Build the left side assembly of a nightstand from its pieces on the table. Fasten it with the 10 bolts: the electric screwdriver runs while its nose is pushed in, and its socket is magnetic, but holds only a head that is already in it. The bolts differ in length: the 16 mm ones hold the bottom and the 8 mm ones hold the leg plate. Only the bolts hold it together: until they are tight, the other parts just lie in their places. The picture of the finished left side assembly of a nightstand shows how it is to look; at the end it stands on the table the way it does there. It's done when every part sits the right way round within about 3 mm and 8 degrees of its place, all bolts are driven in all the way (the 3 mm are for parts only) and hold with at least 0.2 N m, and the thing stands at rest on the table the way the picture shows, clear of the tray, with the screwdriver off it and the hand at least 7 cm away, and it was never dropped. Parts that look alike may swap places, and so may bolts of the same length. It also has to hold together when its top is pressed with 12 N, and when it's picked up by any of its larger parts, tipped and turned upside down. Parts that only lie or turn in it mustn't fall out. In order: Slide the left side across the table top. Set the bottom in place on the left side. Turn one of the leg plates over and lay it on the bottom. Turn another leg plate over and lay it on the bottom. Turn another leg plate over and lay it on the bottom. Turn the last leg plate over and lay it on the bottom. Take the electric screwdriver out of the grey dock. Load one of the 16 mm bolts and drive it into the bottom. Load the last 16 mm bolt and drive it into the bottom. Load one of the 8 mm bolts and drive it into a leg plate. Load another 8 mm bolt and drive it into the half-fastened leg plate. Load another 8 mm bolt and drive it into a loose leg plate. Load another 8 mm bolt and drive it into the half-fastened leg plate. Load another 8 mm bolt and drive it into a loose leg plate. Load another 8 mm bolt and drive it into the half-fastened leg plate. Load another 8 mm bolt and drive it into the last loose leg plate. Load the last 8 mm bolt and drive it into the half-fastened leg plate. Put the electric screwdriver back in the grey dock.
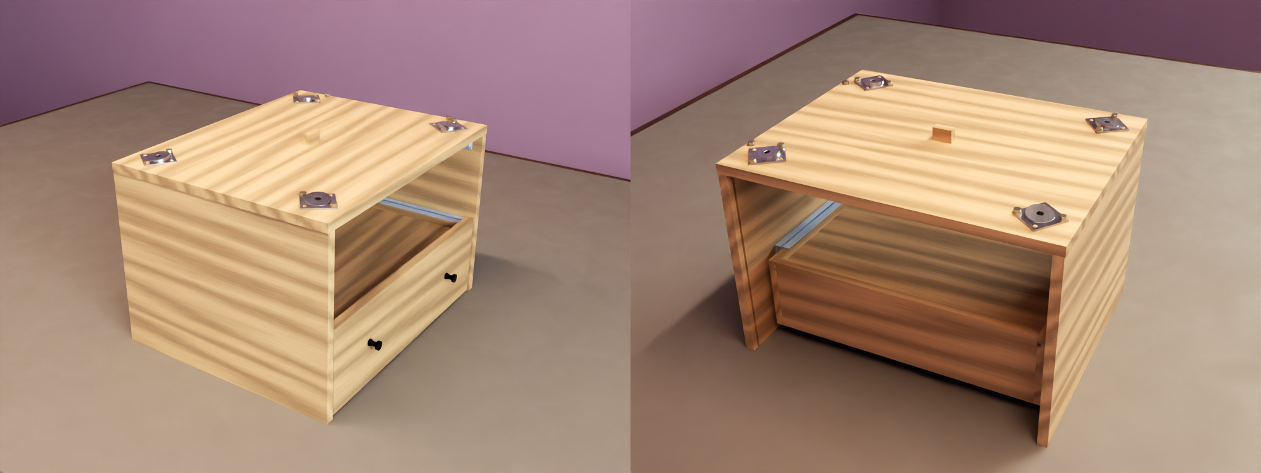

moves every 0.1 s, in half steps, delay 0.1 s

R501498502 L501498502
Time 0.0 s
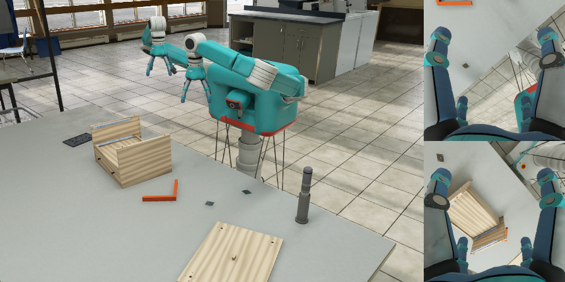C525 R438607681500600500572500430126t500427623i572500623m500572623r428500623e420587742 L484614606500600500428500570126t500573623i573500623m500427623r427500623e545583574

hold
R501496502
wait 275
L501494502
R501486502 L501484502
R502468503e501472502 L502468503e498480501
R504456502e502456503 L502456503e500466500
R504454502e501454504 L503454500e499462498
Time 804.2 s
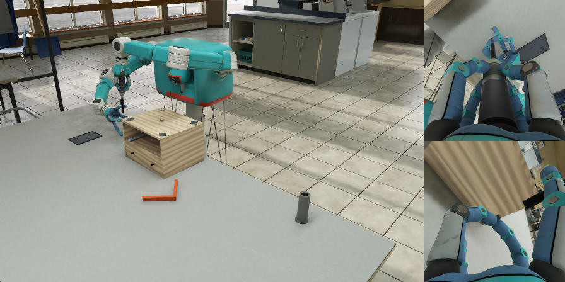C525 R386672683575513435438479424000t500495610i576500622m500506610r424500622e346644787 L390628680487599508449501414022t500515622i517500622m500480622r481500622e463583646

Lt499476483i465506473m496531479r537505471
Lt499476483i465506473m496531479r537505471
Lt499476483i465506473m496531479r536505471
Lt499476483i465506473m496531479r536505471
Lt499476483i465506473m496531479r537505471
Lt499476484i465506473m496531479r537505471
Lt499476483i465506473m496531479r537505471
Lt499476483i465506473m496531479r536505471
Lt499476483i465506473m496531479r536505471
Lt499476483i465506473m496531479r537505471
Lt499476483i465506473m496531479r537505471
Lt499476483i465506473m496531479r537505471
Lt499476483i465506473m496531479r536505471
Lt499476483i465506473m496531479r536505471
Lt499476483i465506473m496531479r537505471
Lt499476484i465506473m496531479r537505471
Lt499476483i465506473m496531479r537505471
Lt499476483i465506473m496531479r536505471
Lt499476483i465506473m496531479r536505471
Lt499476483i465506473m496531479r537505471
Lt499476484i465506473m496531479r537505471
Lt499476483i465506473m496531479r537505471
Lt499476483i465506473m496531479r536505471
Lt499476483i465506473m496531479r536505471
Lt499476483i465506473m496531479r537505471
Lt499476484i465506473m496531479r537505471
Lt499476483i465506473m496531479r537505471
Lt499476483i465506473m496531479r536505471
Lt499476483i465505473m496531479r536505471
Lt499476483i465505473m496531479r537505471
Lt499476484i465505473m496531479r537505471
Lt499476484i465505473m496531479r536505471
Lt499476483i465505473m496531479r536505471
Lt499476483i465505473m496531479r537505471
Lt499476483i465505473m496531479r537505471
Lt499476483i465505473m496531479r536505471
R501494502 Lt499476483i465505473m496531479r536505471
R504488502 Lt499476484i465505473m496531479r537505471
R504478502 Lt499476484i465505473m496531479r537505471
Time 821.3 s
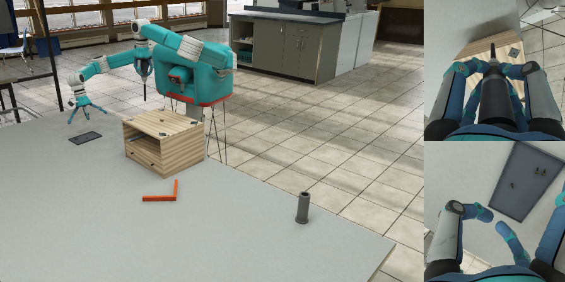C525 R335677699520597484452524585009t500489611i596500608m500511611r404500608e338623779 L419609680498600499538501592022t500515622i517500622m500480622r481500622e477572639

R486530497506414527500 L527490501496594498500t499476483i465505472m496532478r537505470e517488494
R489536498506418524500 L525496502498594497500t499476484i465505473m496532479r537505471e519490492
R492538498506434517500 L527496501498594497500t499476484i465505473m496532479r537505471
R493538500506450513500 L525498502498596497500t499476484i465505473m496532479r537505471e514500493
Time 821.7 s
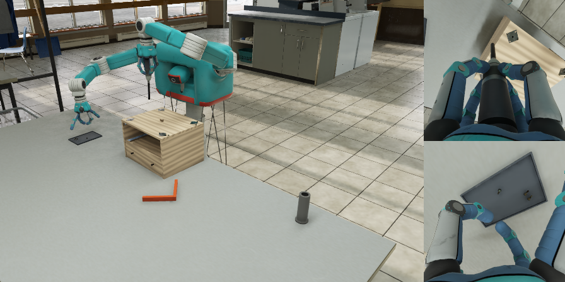C525 R332685699506600496408507539009t500489611i596500608m500511611r404500608e339623772 L425608680499600499589502545022t500515622i517500622m500480622r481500622e481569637

R494530499503470508500 L523504502498594497500t499476483i465505472m496532478r537505470e514500493
R497520502502488503500 L520508501498592497500t499476483i465505472m496532478r537505470
R501510502501496502500 L517518503499586496500t499476484i465505473m496532479r537505471
L514526503499576496500t499476484i465505473m496532479r537505471e497530488
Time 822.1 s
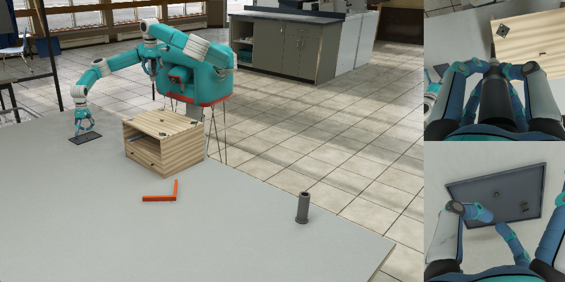C525 R330692699500600500401500515009t500489611i596500608m500511611r404500608e341625769 L429609680500600498597500476022t500515622i517500622m500480622r481500622e484571635

L510524501499556498500t499476484i465505473m496532479r537505471
L506520501499536498500t499476483i465505472m496532478r537505470
L504514502500520500500t499476483i465505472m496532478r537505470
L501506502t499476484i465505473m496532479r537505471
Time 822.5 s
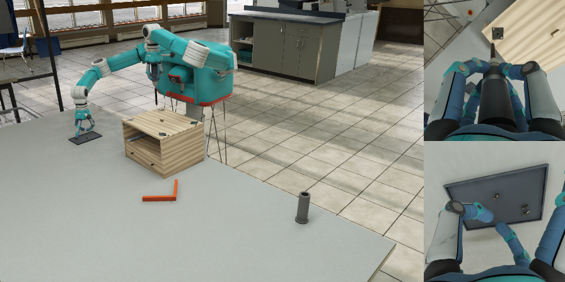C525 R330693699500600500401500514009t500489611i596500608m500511611r404500608e341625769 L431616680501600497578498437022t500515622i517500622m500480622r481500622e483577633

L503500501500500500500t499476484i465505473m496532479r537505471
Lt499476484i465505473m496532479r537505471
Lt499476483i465505472m496532478r537505470
Lt499476483i465505472m496532478r537505470
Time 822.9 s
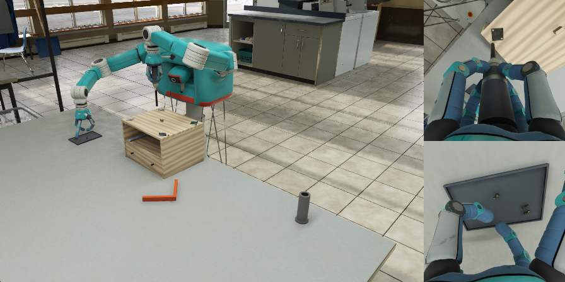C525 R330693699500600500401500514009t500489611i596500608m500511611r404500608e341625769 L432617680501600497576498435022t500515622i517500622m500480622r481500622e483579633

Lt499476484i465505473m496532479r537505471
Lt499476484i465505473m496532479r537505471
Lt499476484i465505473m496532479r537505471
Lt499476483i465505472m496532478r537505470
Lt499476483i465505472m496532478r537504470
Lt499476484i465505473m496532479r537505471
Lt499476484i465505473m496532479r537505471
Lt499476484i465505473m496532479r537504471
Lt499476483i465505472m496532478r537504470
Lt499476483i465505472m496532478r537504470
Lt499476484i465505473m496532479r537504471
Lt499476484i465505473m496532479r537504471
Lt499476484i465505473m496532479r537504471
Lt499476483i465505472m496532478r537504470
Lt499476483i465505472m496532478r537504470
Lt499476484i465505473m496532479r537504471
Lt499476484i465505473m496532479r537504471
Lt499476484i465505473m496532479r537504471
L504496502t499476483i465505472m496532478r537504470
L507496503t499476483i465505472m496532478r537504470
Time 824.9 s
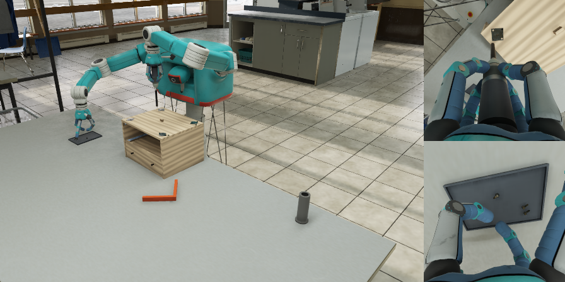C525 R330693699500600500401500514009t500489611i596500608m500511611r404500608e341625769 L432617680501600497576498435022t500515622i517500622m500480622r481500622e483578633

L510496501t499476484i465505473m496532479r537504471
L512498500t499476484i465505473m496532478r537504471
L509498499t499476483i465505472m496532478r537504470
L506498501t499476483i465505472m496532478r537504470
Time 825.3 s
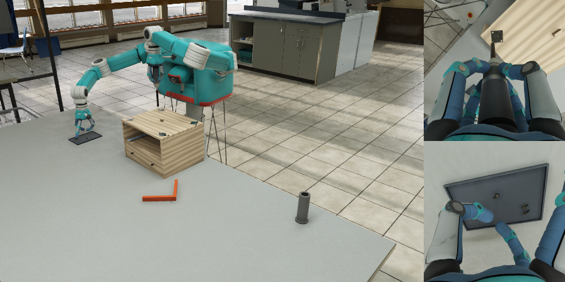C525 R330693699500600500401500514009t500489611i596500608m500511611r404500608e341625769 L433617679501600497576498435022t500515622i517500622m500480622r481500622e484579632

Lt499476484i465505473m496532479r537504471
L501500502t499476484i465505473m496532478r537504471
L501500502t499476483i465505472m496532478r537504470
L501500502t499476483i465505472m496532478r537504470
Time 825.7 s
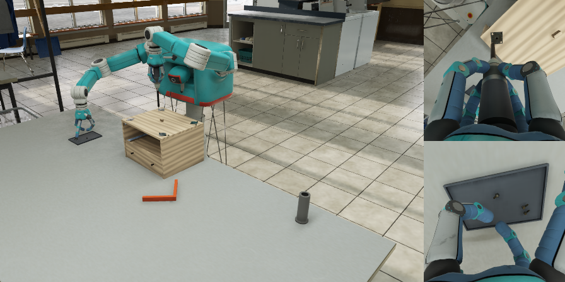C525 R330693699500600500401500514009t500489611i596500608m500511611r404500608e341625769 L434618679501600497576498435022t500515622i517500622m500480622r481500622e485579632

L501500502t499476484i465505473m496532479r537504471
L502500503t499476484i465505473m496532478r537504471
L502500503t499476483i465505472m496532478r537504470
L501502502t499476483i465505472m496532478r537504471
